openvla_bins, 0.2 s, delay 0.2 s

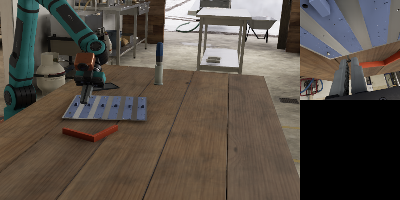R -247 1 1526, -15 86 -49, 98 9 -15, 6. Base. Camera 502, 3 -96 -29

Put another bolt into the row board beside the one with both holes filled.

128 134 129 128 128 128 0 128 128 128
